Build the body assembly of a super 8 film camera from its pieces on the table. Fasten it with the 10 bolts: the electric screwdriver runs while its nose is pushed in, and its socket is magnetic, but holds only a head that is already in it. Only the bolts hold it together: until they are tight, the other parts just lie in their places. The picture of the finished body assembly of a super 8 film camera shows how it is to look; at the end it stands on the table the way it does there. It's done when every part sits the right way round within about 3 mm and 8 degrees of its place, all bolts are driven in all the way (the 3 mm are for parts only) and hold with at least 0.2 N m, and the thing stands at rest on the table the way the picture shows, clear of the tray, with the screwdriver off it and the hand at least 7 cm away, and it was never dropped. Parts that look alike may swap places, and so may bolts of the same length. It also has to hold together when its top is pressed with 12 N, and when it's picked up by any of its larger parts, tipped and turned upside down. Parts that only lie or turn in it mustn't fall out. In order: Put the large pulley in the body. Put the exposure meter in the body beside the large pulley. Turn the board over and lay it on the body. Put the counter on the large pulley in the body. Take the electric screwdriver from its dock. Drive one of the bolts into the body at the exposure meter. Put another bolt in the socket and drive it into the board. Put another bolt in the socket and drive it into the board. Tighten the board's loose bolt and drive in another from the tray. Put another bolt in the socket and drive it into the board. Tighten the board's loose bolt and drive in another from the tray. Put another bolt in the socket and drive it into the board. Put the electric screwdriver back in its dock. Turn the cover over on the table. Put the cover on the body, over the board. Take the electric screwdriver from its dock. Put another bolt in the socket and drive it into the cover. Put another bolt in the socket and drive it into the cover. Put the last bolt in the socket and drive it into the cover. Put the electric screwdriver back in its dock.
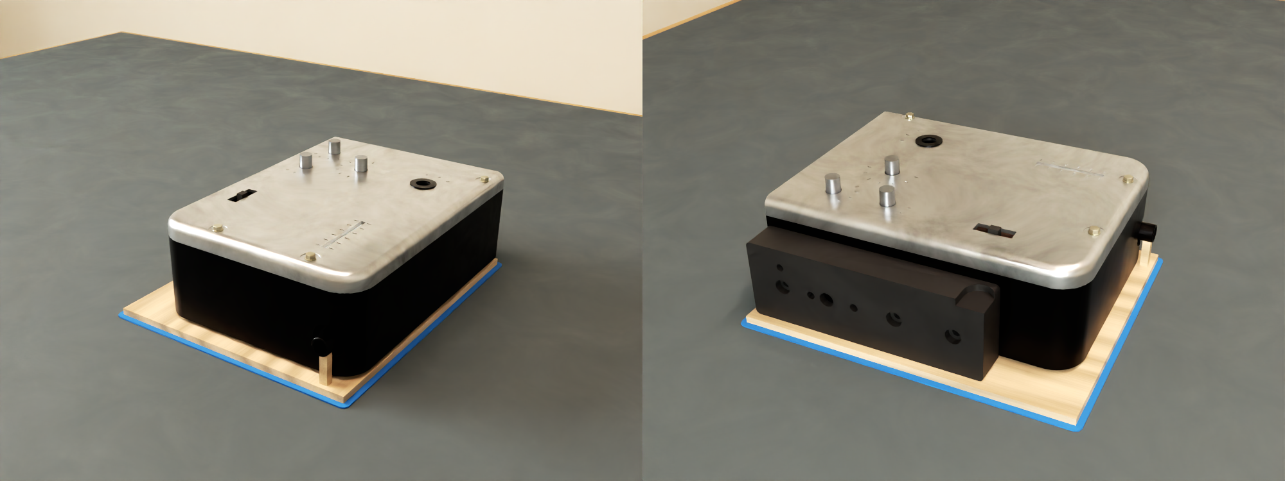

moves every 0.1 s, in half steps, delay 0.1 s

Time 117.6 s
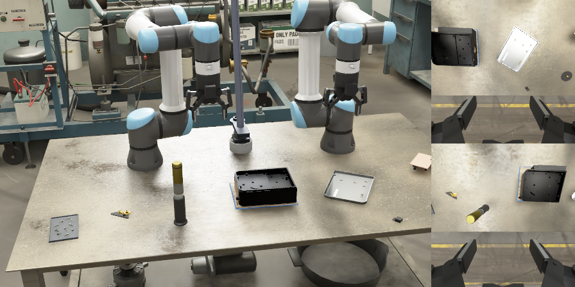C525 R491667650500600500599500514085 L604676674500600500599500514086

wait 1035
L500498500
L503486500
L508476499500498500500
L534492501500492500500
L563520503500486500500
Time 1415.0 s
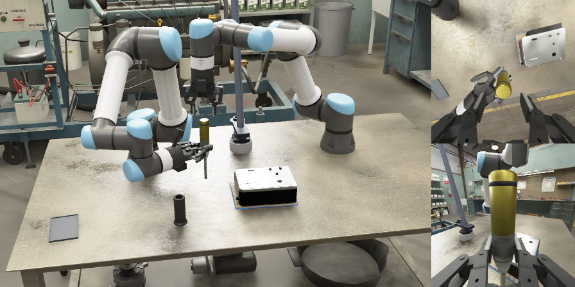C525 R487700671579501561561501421033 L486668670499600499599501487059

hold
hold
L500500500
hold
hold
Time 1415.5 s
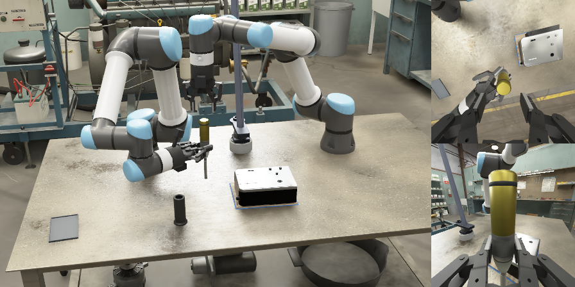C525 R487700671579501561561501421033 L486666671500600500599500487059

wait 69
R498498496500502500500
R493494487500504500500
R482490474500510500500
R470490457500516500500
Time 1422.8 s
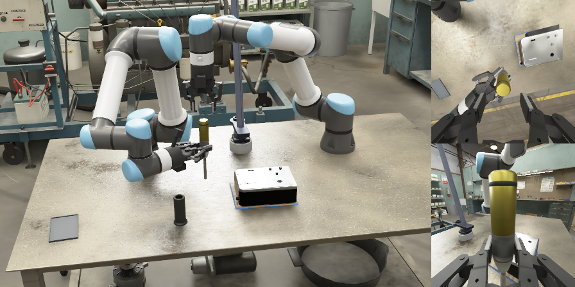C525 R486699669580501559559501420033 L486666671500600500599500487059

R457490444500522500500
R449488435500524500500
R446488433498526499500
R444488434500526497500
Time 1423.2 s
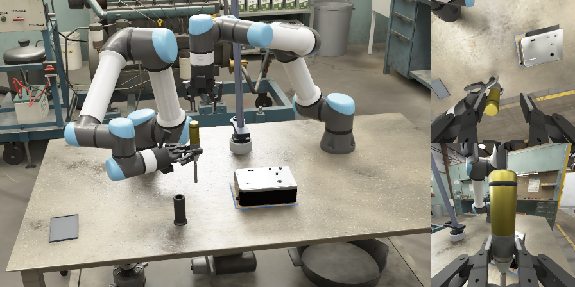C525 R478697659588502548548501412033 L486666671499600500599500487059

R447494441501522498500
R456506456500516500500
R470514470500512500500
R487518487
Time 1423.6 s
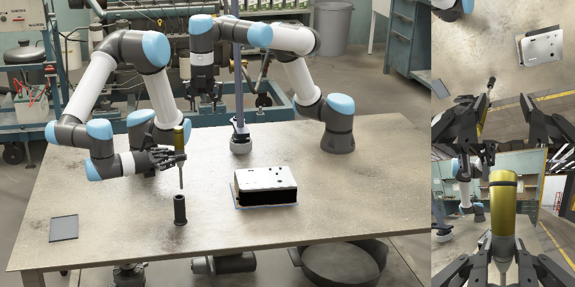C525 R466697646594501533533500406033 L486666671499600500599500487059

R498516499
R502508501
hold
hold
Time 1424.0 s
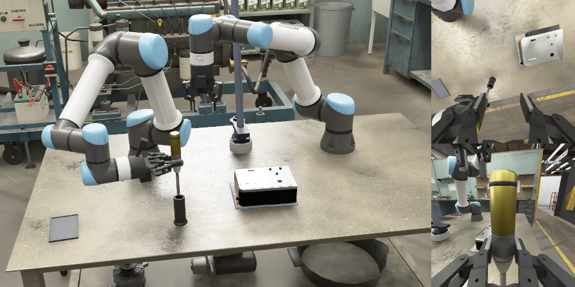C525 R465700645595501530530500405033 L486666671500600500599500487059

hold
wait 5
R500502500
R502506501
R502508501
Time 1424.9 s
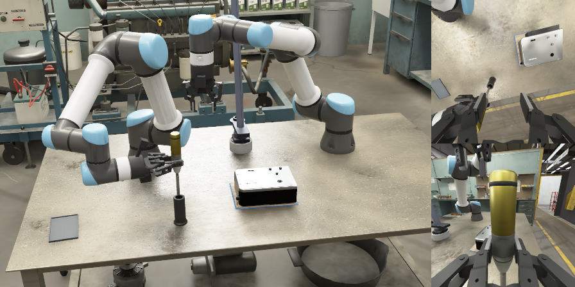C525 R465701645595501530530500405033 L486666671500600500599500487059

R502508501
R500508500
R500510500
R500510500
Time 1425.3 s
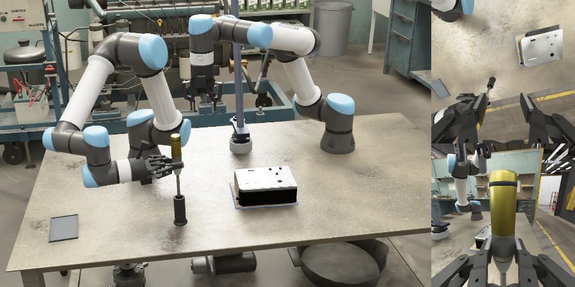C525 R465703645595501531531500405033 L486666671500600500599500487059

R502508501
R502506501
hold
hold
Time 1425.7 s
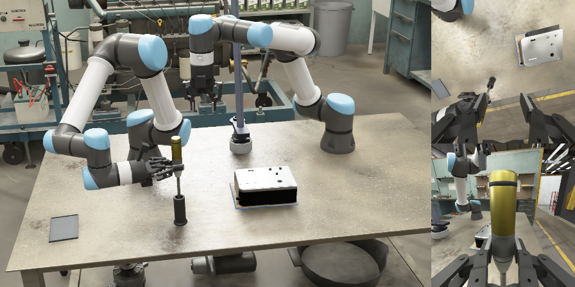C525 R465704645595501530530500405033 L486666671500600500599500487059

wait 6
R500506500
R498522499
R498538499
R501552498
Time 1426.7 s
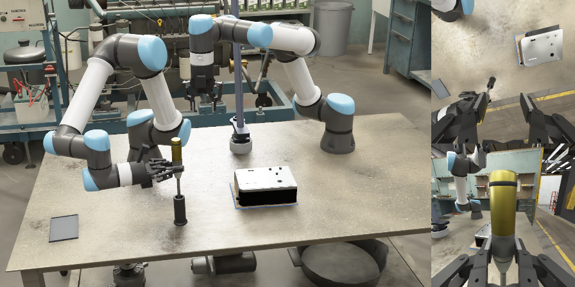C525 R465706645595501531531500405033 L486666671500600500599500487059

R501558498
R501556498
R501546498
R500534500
